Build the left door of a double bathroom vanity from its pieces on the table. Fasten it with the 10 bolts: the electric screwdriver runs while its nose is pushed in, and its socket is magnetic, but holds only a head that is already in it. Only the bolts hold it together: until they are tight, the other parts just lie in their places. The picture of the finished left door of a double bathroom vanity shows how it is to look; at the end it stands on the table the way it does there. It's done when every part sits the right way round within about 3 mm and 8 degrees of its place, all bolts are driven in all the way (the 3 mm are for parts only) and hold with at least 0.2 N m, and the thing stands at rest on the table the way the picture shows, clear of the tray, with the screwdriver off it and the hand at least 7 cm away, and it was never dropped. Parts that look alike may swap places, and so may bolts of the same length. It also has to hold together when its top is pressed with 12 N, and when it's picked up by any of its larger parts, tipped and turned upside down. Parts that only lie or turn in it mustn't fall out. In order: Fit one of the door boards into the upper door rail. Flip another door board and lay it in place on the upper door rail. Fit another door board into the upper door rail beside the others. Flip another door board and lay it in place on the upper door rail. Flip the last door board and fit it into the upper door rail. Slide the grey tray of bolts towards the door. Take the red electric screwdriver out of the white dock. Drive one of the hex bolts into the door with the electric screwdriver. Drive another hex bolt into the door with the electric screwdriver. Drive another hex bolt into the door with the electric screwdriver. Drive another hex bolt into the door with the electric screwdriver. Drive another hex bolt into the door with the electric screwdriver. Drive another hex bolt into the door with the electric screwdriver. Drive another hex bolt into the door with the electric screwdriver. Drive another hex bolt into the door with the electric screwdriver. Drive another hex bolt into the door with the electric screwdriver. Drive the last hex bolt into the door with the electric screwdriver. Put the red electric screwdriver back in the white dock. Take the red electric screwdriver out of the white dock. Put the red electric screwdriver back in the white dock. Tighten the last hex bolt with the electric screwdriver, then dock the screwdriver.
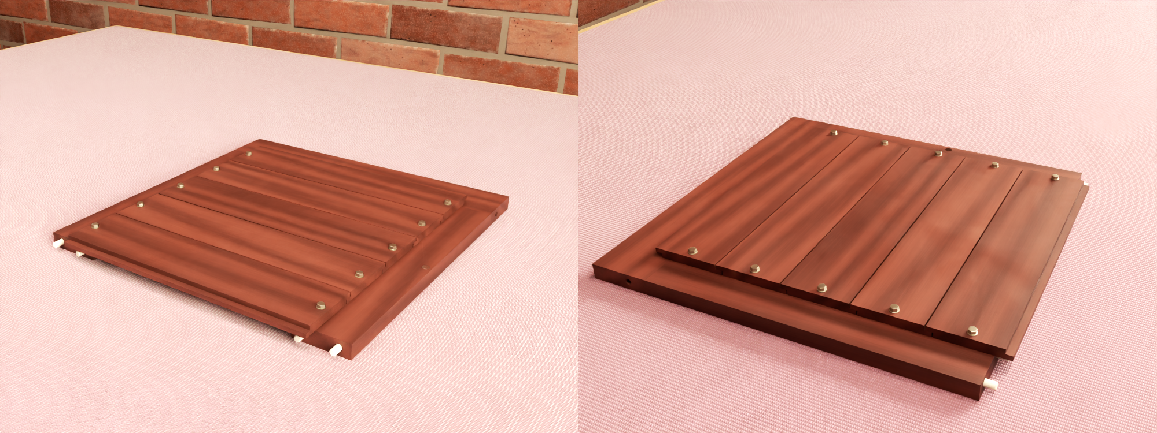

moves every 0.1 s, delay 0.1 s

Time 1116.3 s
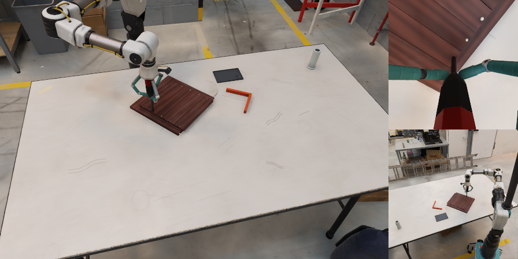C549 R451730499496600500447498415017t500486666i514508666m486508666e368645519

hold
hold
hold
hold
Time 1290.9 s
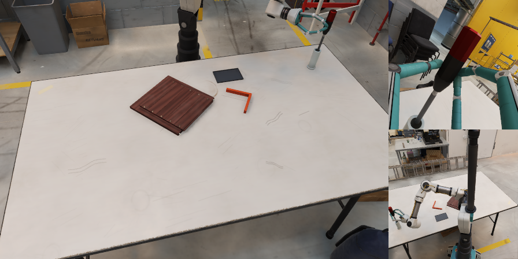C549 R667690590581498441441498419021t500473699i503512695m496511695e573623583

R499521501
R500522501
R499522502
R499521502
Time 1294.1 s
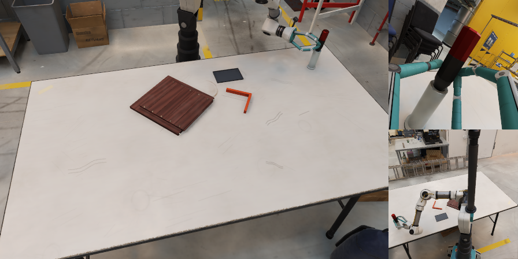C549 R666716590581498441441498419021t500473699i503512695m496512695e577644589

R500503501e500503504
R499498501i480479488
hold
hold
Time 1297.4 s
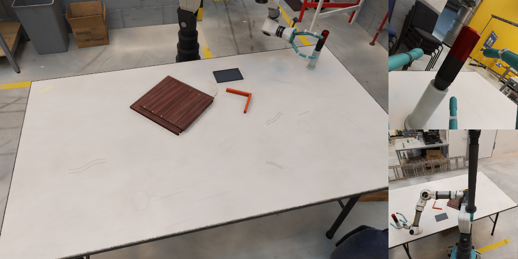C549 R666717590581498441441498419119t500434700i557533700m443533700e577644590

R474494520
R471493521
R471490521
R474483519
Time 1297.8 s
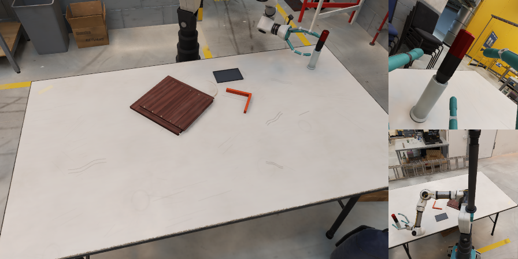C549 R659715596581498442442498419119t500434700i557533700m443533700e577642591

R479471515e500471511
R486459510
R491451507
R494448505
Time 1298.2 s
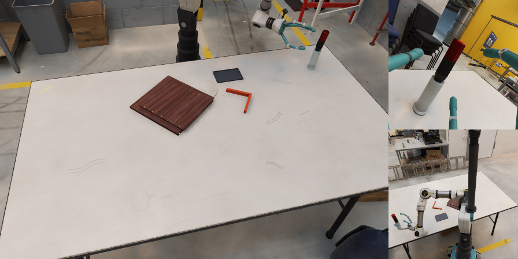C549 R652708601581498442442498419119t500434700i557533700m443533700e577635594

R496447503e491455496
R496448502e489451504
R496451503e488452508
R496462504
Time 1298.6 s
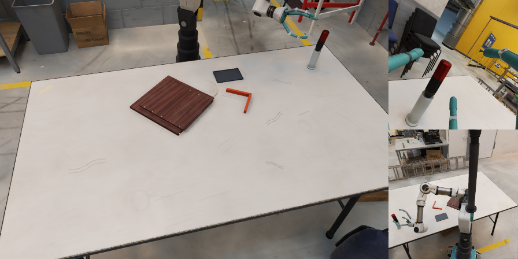C549 R651691602581498442442499419119t500434700i557533700m443533700e574620593

R499475502
hold
hold
hold
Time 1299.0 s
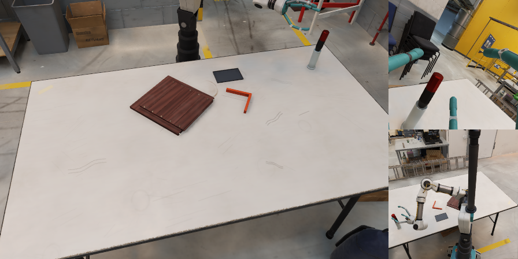C549 R650682602581498442442498419119t500434700i557533700m443533700e572610595

hold
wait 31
Rt500494501i505503501m495503501
Rt500484501i514508501m487508501
Rt500477500i521512500m480512500
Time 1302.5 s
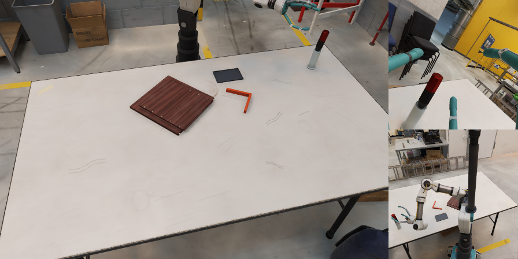C549 R650682602581498441441498419123t500432700i559534700m441534700e572610595

Rt500478499i519511499m481511499
Rm488507499
hold
hold
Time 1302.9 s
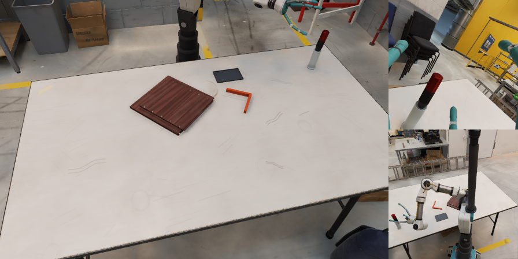C549 R650682602581498441441498419175t500404700i583548700m418548700e572610595

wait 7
R499497501
R495490499504500500500
R490481497510500500500t500502500i498499500m502499500
R479479491521501499500t500505501i495497502m506497502e482469473
R468484484531502499500t500517504i479488506m521488506
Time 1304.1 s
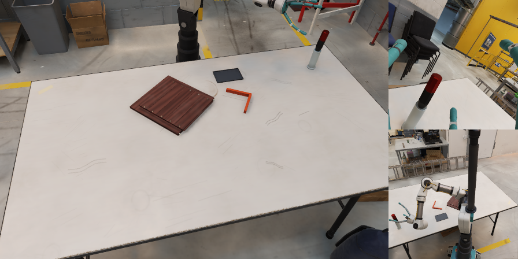C549 R649679602581502441441503419175t500405700i582547700m418547700e569606590

R460490480538504498500t500530506i461478507m538478507e472475444
R457495478542507498500t500535504i455474503m545474503
R457496478543509498500t500532500i460476497m541476497
R457496479542512499500t500523496i475485493m525485493
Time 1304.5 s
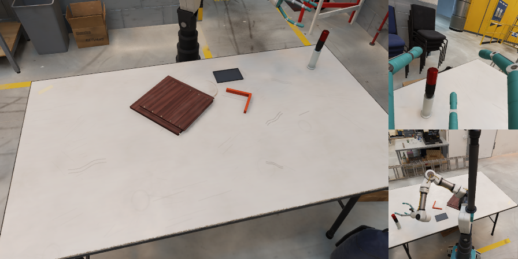C549 R638677596579520443439532427097t500436705i544526707m456526707e562599577

R457496479541514499500t500469494i542524494m458524494
R457496479540516500500t500486497i517510497m483510497e457510433
R458497478540518500500t500503497i511507497m489507497
R458496478539520501500t500494498i513508497m487508497
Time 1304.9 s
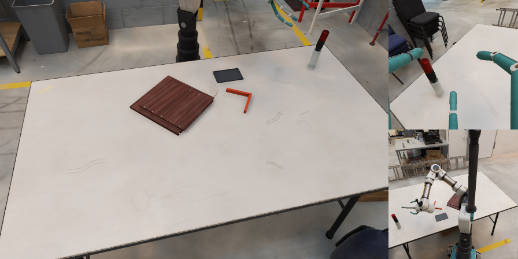C549 R623678590572545447432561459114t500430701i553530702m448530702e550601554

R458496478538522502500t500481499i523513499m477513499
R458497478537524503500t500502499i501500499m499500499e448519449
R458498477535526504500t500510500i493496500m506496500
R459498477534528505500t500501500i499500500m501499500
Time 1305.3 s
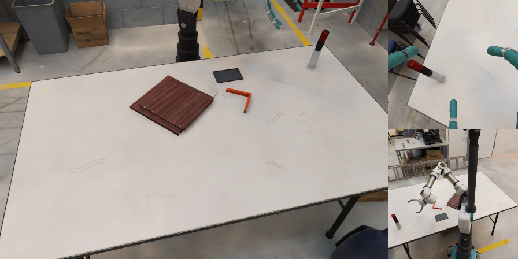C549 R609679583561566456428569504129t500429700i562535700m439536700e534606536

R460498477532529506500t500490500i508505500m492505500
R460497476531531507500t500498500i502501500m499501500
R460498476529532509500t500500499i501500500m499500500
R459498476527533510500t500501500i499499500m501499500e452520476
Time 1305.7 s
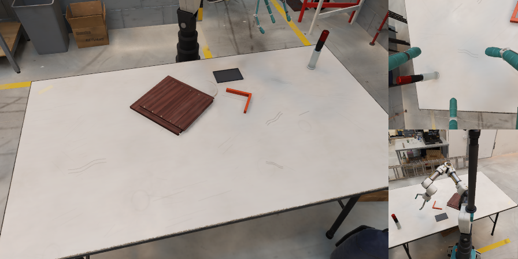C549 R593680576542585469436552556125t500431700i560535700m441534700e513615522

R459499476525534511500t500503500i497498500m503498500
R459499476523535512500t500513500i485491500m515491500
R460499476521536513500t500526499i468482498m532482498
R460500477520536515500t500535496i458476493m542476493
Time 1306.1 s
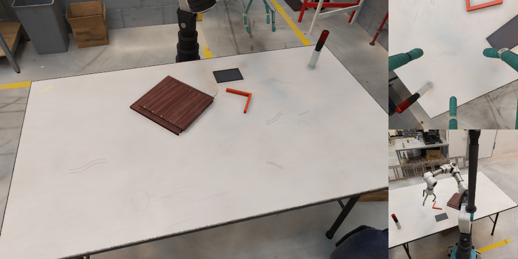C549 R579681569523596483459526588102t500441699i549528700m451528700e500620516

R463500478517535515500t500492500i510506500m489506500
R466500481514532515500i526515502m474515502
R475499487509522511500
R486499494505512507500
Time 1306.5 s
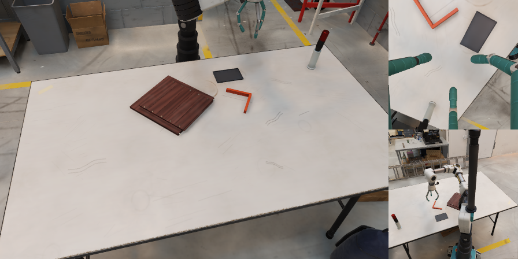C549 R567681563506600496489505599094t500443699i545526700m455526700e492625514

hold
hold
hold
hold
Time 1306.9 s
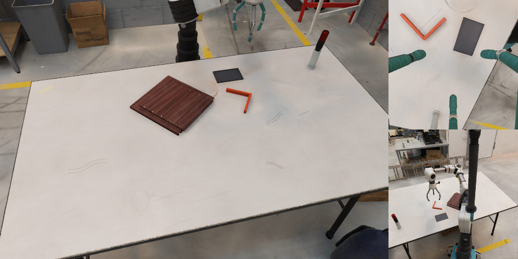C549 R563681561499600500500500600109t500439699i553531699m447530700e490626514

hold
B501501498
B503504492
B507508482
B512513471
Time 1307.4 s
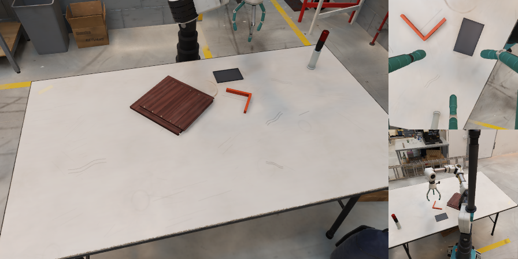C549 R563681561499600500501500600109t500439699i553531699m447530699e490626514

B517517461
B520521452
B524525443
R499499501 B527528435
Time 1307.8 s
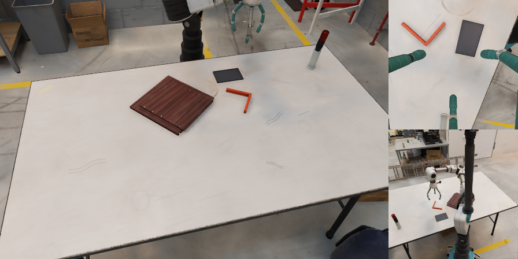C549 R561681558499600500511500599109t500439699i553531699m447530699e484625519

B531530428
B533532423
B535534419
B536535416
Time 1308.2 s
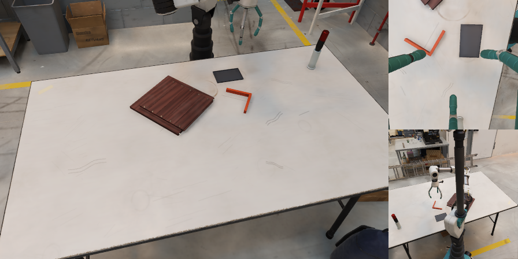C549 R555681553499600500530500595109t500439699i553531699m447530699e471626530

B537535415
B537536415
B536535416
B535534418
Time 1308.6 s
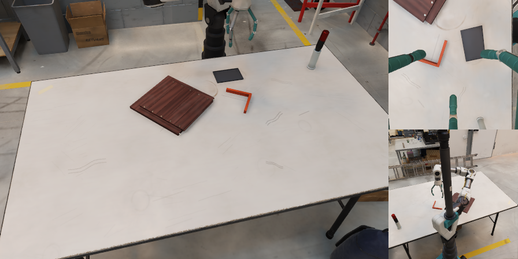C549 R547681548500600500552500585109t500439699i553531699m447530699e460626545

B533532423
B530530428
B527527435
B524525442
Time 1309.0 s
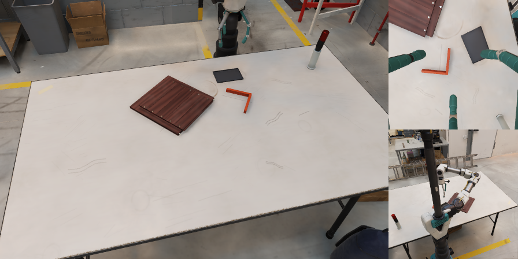C549 R539681545500600500570500571109t500439699i553531699m447530699e453626562

B521522451
B517518460
B512513470
B508509481
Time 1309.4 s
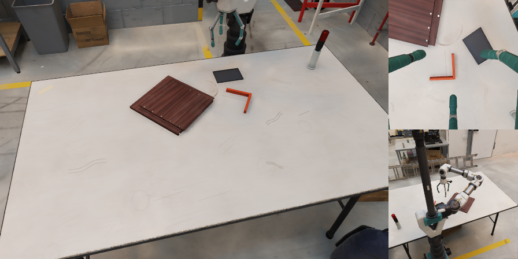C549 R533681544500600501580500560109t500439699i553531699m447530699e451626574

B504504491
hold
hold
hold
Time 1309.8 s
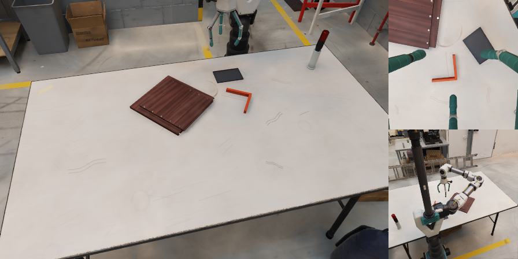C549 R532681544500600501582500557109t500439699i553531699m447530699e451626577

hold
hold
hold
hold
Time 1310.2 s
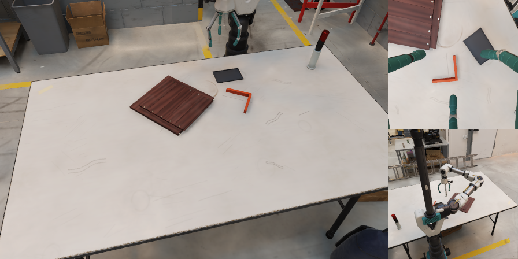C549 R531681544500600501582500557109t500439699i553531699m447530699e451626576

hold
hold
hold
hold
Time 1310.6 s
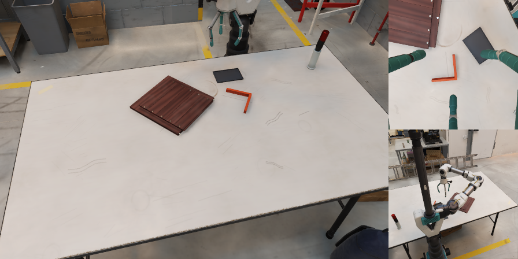C549 R532681544500600500582500558109t500439699i553531699m447530699e451626576

hold
hold
hold
hold
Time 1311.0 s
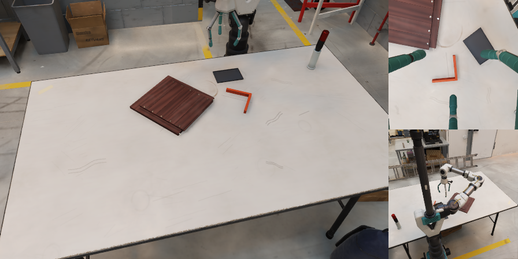C549 R532681544500600501582500557109t500439699i553531699m447530699e451626576

hold
hold
hold
hold
hold
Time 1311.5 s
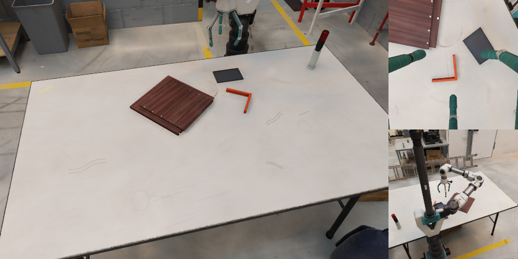C549 R532681544500600501582500557109t500439699i553531699m447530699e451626576

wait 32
R503499502
R514499507500498500500
R528499512500496500500
R545499518500493500500
R557500522500492500500
